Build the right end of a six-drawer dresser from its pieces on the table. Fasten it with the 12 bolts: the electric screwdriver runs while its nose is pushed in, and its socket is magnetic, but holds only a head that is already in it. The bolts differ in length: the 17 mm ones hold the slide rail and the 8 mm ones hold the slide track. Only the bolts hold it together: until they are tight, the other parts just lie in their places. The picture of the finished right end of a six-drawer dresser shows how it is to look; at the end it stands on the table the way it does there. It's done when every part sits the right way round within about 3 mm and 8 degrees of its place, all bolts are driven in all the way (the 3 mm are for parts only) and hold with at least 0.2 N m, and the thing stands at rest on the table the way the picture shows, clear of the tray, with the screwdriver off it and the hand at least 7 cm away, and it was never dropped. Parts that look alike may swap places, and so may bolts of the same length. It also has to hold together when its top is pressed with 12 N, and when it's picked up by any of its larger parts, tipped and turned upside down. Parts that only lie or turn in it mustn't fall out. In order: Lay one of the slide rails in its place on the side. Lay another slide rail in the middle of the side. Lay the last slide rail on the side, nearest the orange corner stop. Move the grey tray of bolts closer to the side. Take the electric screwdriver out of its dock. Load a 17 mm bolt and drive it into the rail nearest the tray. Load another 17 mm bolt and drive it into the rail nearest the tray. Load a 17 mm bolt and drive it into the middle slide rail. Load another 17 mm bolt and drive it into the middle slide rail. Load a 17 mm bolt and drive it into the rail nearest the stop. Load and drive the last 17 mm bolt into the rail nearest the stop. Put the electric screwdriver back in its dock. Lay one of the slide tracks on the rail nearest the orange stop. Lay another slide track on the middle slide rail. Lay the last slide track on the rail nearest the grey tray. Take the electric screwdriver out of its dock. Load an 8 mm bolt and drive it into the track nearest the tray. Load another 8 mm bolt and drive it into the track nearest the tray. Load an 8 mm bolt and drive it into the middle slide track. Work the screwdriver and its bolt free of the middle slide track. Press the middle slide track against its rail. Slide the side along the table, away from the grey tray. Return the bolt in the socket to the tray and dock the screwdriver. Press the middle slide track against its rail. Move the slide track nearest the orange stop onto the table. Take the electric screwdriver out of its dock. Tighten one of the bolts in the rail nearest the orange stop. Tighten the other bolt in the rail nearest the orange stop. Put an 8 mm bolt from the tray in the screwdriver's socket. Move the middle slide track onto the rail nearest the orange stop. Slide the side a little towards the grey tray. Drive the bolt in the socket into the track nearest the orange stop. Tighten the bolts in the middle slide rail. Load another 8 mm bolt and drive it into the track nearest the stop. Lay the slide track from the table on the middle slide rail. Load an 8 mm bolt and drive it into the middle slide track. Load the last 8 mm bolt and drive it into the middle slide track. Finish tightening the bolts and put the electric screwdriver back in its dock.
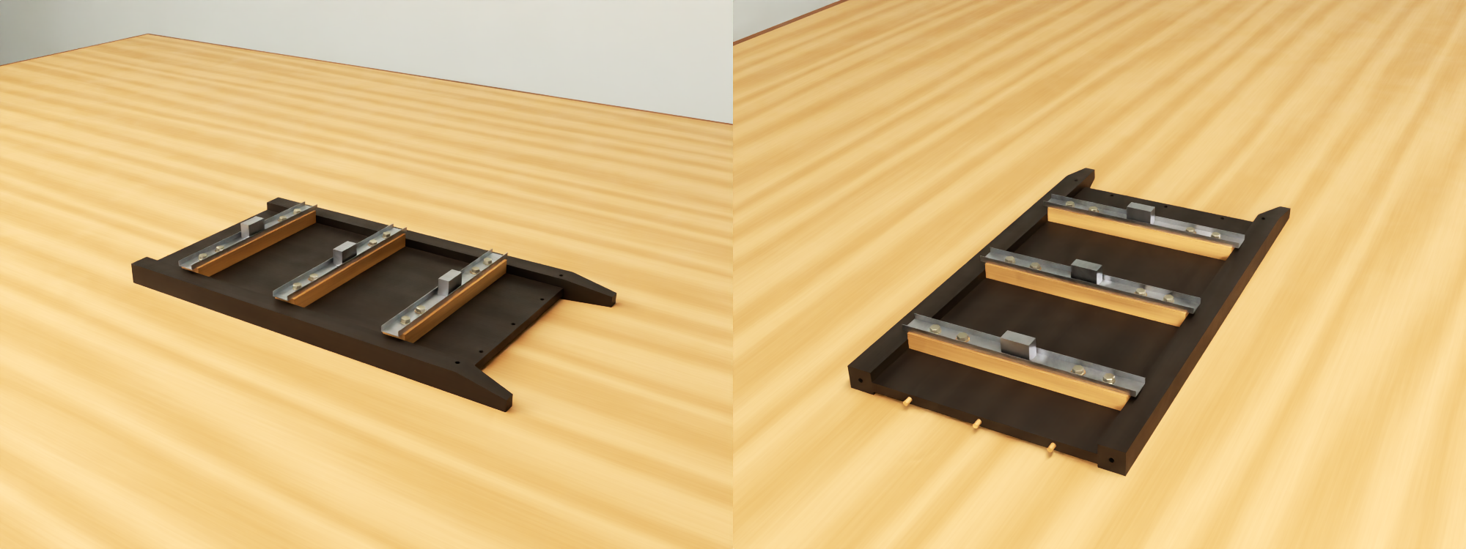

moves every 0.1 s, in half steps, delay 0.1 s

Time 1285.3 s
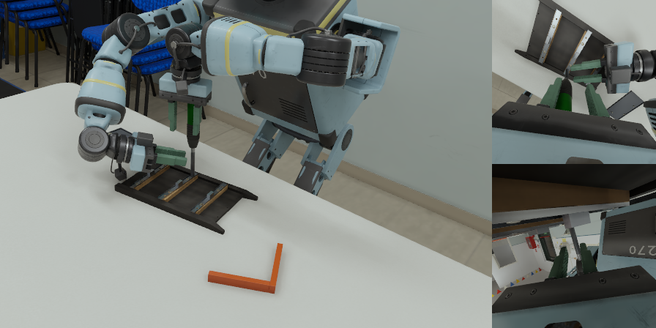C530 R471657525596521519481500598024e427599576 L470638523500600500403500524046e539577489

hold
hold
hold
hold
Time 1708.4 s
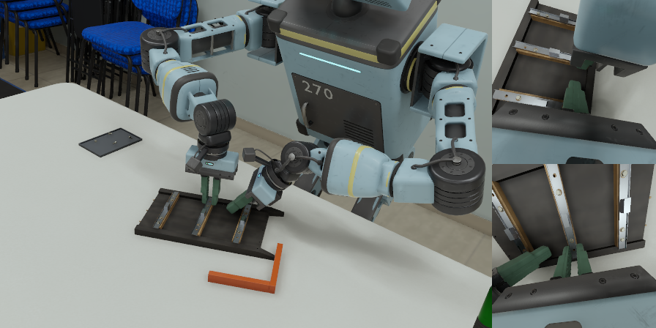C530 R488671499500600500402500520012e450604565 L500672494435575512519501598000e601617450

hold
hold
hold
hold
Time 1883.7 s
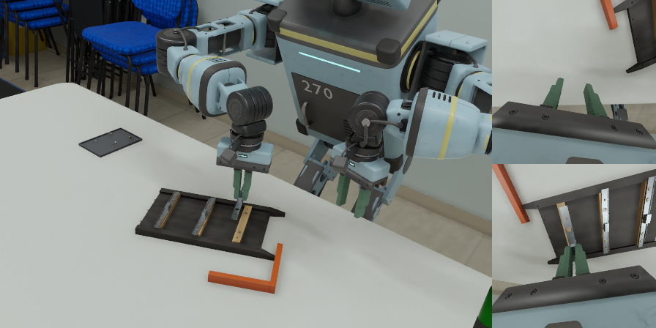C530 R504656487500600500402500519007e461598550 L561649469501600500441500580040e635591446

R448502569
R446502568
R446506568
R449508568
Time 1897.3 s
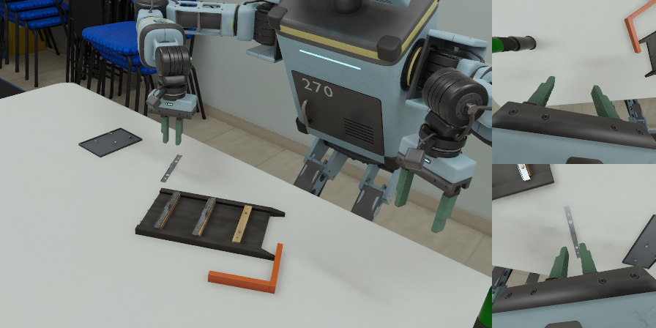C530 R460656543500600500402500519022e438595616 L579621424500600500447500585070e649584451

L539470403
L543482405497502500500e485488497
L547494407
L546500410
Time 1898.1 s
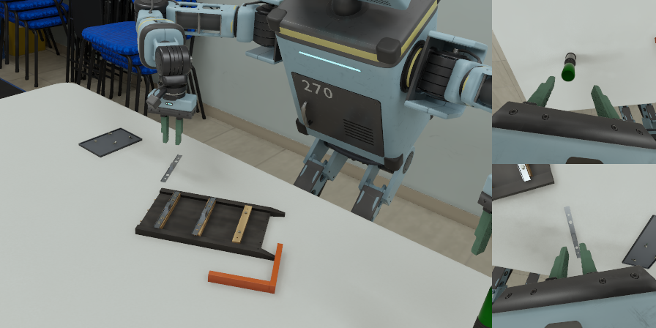C530 R460656543500600500402500519022e438596616 L596616388500600501448499585070e639581448

L503500490
hold
hold
hold
hold
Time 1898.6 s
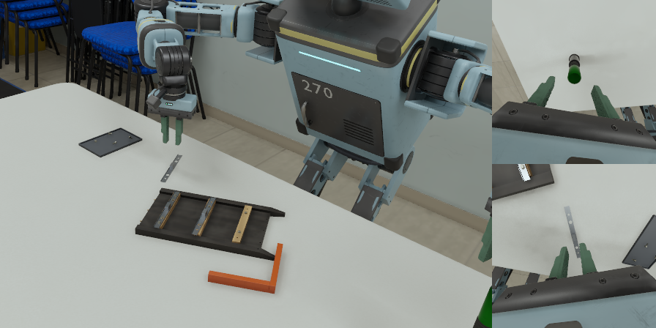C530 R460656543500600500402500519022e438596616 L597616385500600500448500585070e637581448

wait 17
L500502500500500500486
L498518501
L497540502
L498564501e514520502
Re499496498 L500578500
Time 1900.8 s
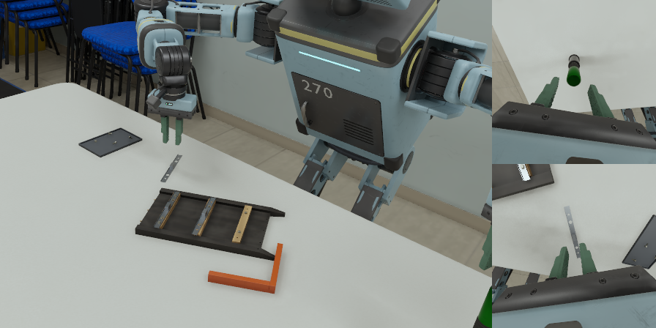C530 R460656543500600500402500519022e438596616 L596620386500600500448500585056e638583448

L502576499
L499564498
L500558500
L500544500500500500460
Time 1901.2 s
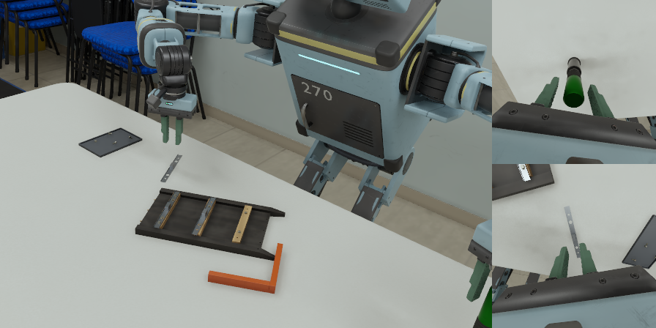C530 R461656543500600500402500519022e437595616 L596635386500600500448500585056e641588448

L500524500500500500460
L498508501500500500460
L498500501500500500465
hold
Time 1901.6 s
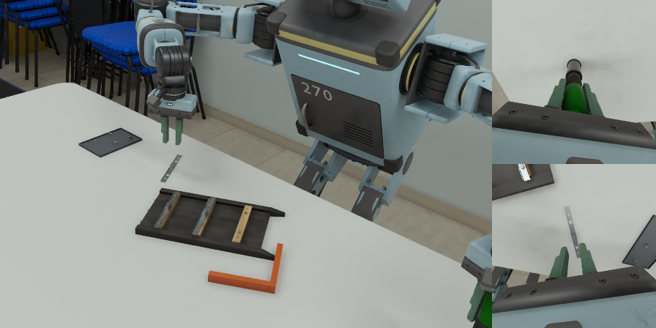C530 R460656543500600500402500519022e437595616 L596642386501600500448501585031e641590448

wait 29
L498498501
L498484501
L500466503
L503442500
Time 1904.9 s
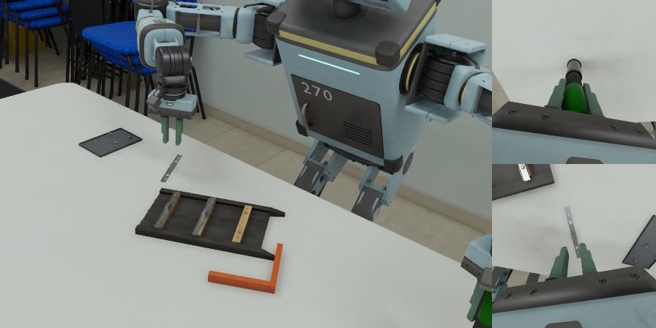C530 R461656543500600500402500519022e437595616 L596641386501600500448500585031e641590448

L503424498
L501408494
L498396494
L493398508e477454503
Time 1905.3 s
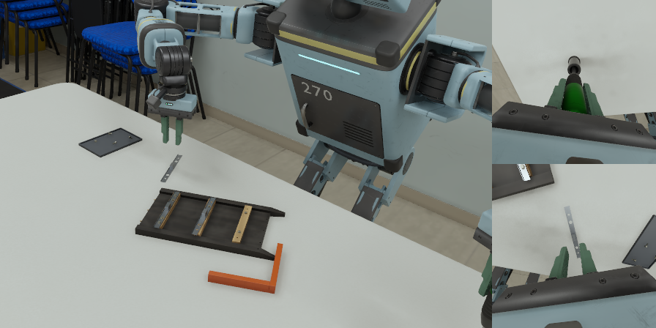C530 R461656543500600500402500519022e437595616 L596625385500600500448500585031e639585448

L484408528
L471440553
L457474577
L451496590
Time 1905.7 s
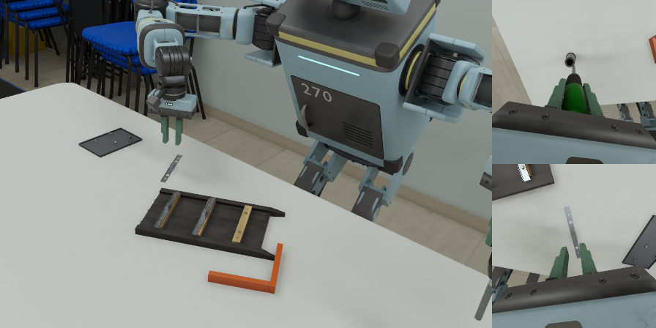C530 R460656543500600500402500519022e437596616 L593607391500600499448501585031e637577449

L449500594e525502506
L447498595
L445494594
L444498590
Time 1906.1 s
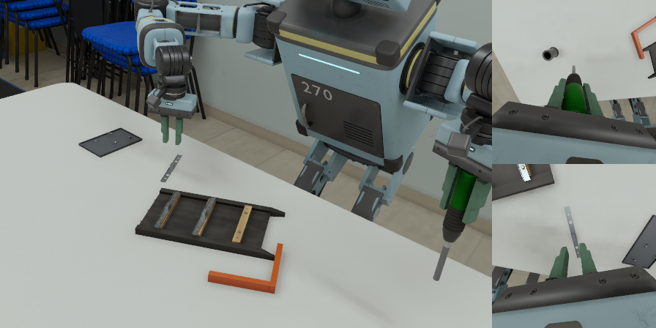C530 R460656543500600500402500519022e437595616 L582606410501600499448501585031e642578450

L441496587e483490498
L441496590
L442494594
L442494594e466482496
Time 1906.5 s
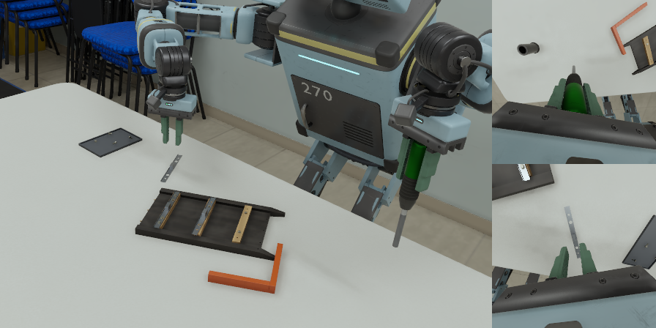C530 R460656543500600501402500519022e437595616 L570605429501600499448501585031e639577450

L442496591
L442500589
L444504590
L445504589e446480499
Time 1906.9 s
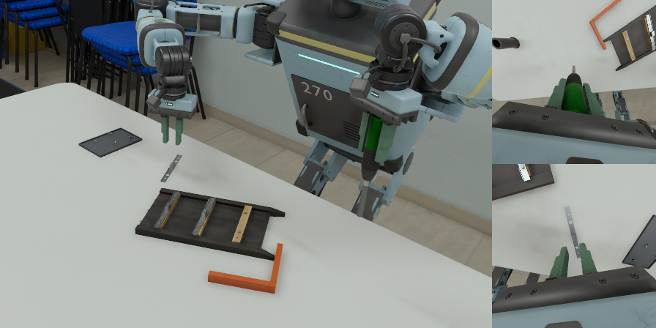C530 R461656543500600500402500519022e437595616 L558605449501600499448501585031e631573449

L445500589
L446498593
L450498598e435474511
L452496594
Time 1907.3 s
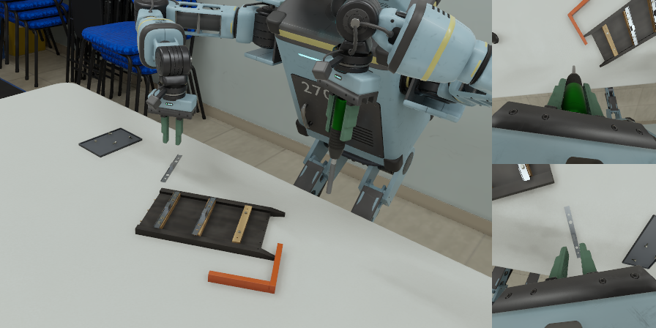C530 R460656543500600501402500519022e437595616 L546605468501600499448501585031e618569449

L454494584
L461494567
L467496549
L481496525
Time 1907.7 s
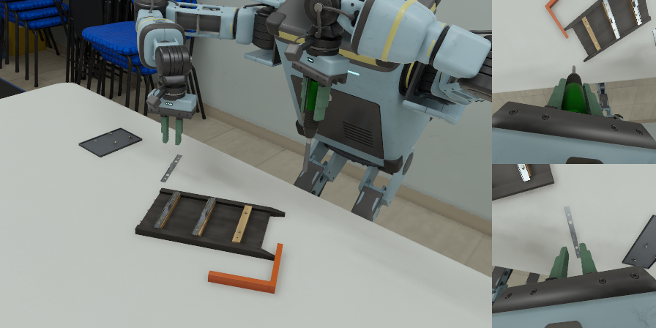C530 R460656543500600500402500519022e437595616 L536605487501600499448501585031e603564452

L493498508
hold
hold
hold
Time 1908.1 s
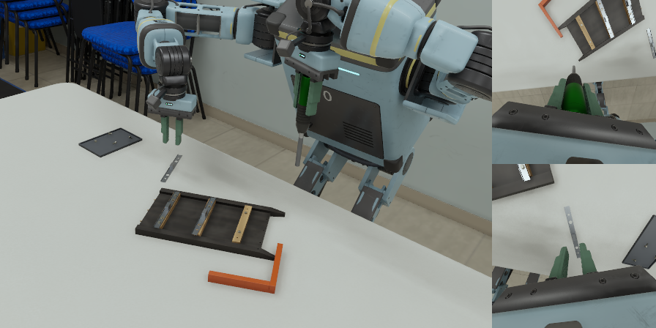C530 R461656543500600500402500519022e437595616 L534604490500600500448500585031e600563453

hold
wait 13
B500496500
B500489500
B500482500
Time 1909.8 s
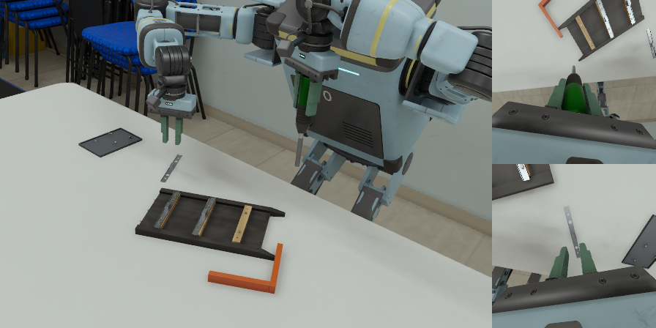C530 R460656543500600501402500519022e437595616 L533605490500600500448500585031e600563454

B500476500
B500471500
B501468500
B501467500
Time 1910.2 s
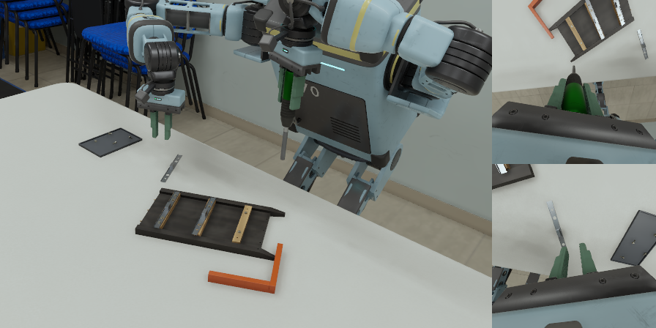C530 R451656550500600500402500519022e430595622 L525605497500600500448500585031e592563460

B500466500
B500467500
B500470500
B500475500
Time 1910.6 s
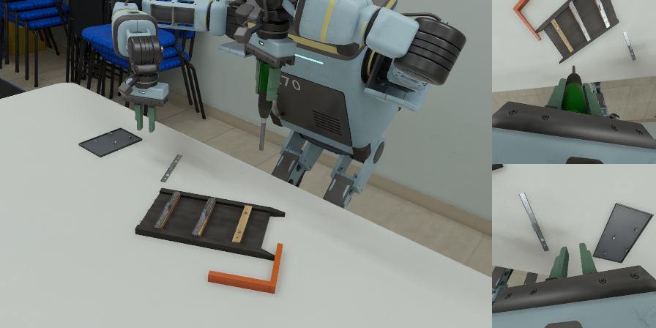C530 R440656560500600500402500519022e418595631 L513604506501600500448501585031e581563469

B500481500
B500487500
B500493500
hold
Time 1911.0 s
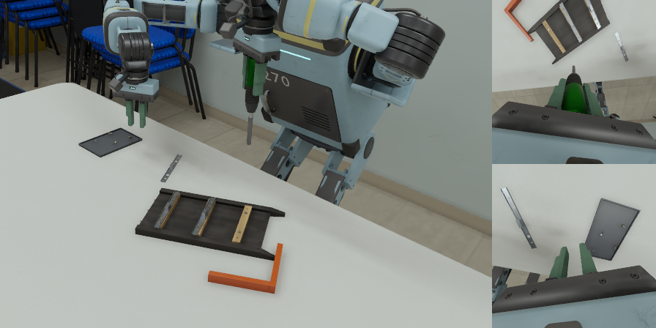C530 R434656564500600500402500519022e411595637 L507604511501600500448501585031e574563474

hold
hold
hold
hold
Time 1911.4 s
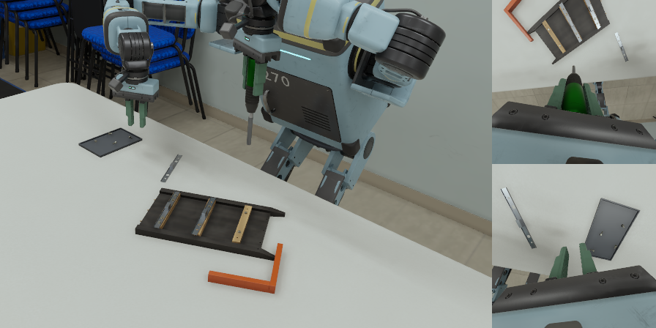C530 R434656564500600500402500519022e411595637 L508605511500600500448500585031e574563475

hold
hold
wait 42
L499502496
L497510480
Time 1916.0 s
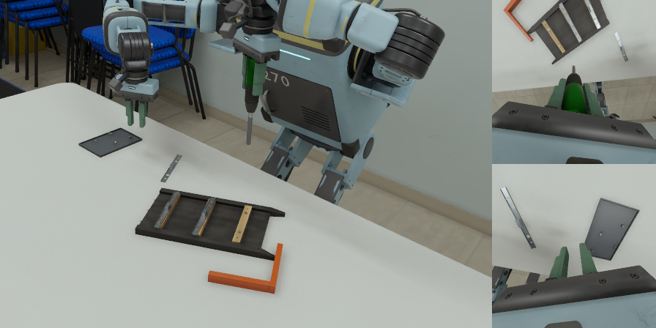C530 R434656564500600500402500519022e411595637 L507604511500600500448501585031e574563475

L495520461
L493534439
L493544424
L494548415
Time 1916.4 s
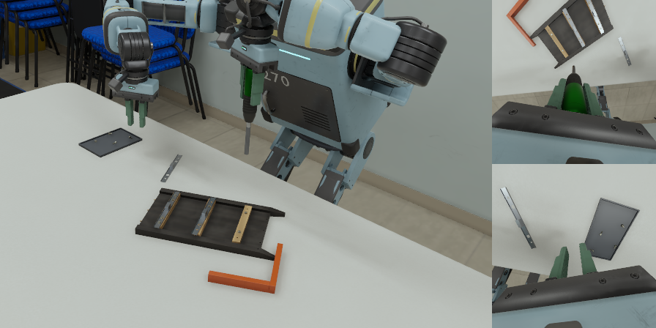C530 R434656564500600500402500519022e411595637 L506609503501600500448500585031e575567473

L496548411
L494548411e519530488
L492548412
L491546421
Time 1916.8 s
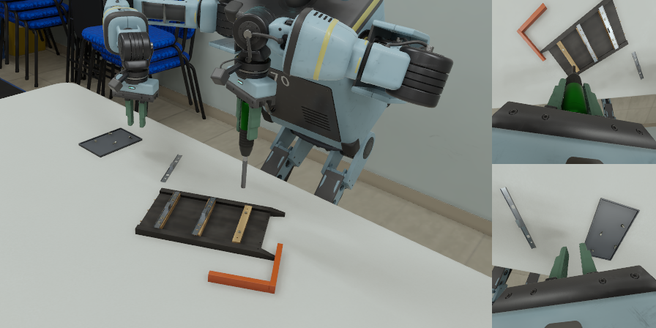C530 R434656564500600500402500519022e411595637 L505620484501600500448500585031e580575469

L496548437
L498544466
L500538487
L500520500
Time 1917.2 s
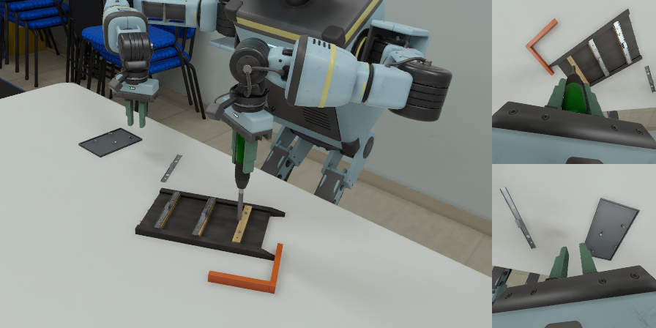C530 R434656564500600501402500519022e411595637 L504630471501600500448500585031e581582468

hold
hold
hold
L500498500
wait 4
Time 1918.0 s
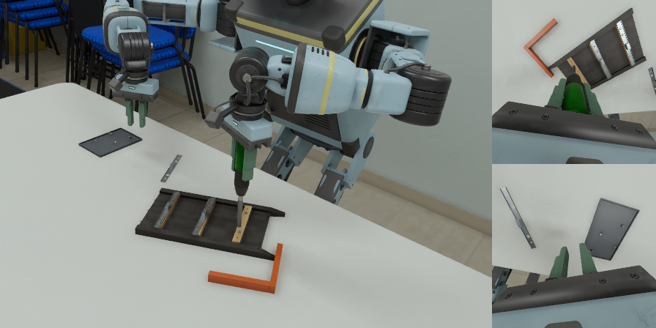C530 R434656564500600500402500519022e411595637 L504633471501600500448501585031e581583468

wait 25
L501500502
L504502505
L503506508
L502508506e503498500
L501508502
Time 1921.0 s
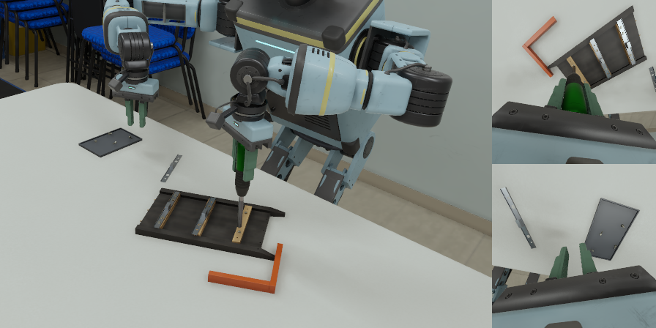C530 R434656564500600500402500519022e411595637 L505634472501600500448501585031e581583467

L499508498
L500510500
L500508500
L500508500
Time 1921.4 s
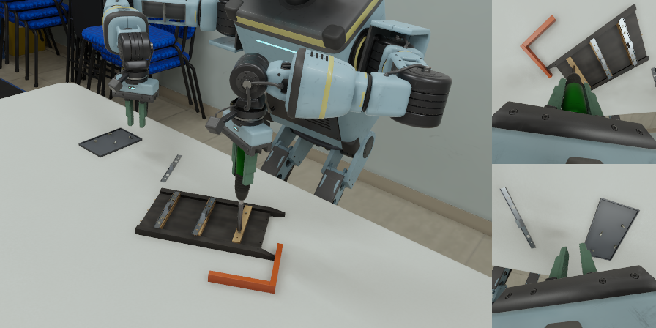C530 R434656564500600500402500519022e411594637 L505637472501600500448500585031e581584467

L500508500
L500508500
L500498500
hold
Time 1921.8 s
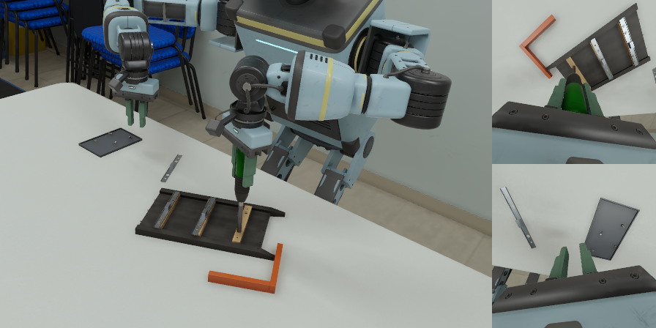C530 R434656564500600500402500519022e411594637 L505638472501600500448501585031e581585467

hold
hold
hold
hold
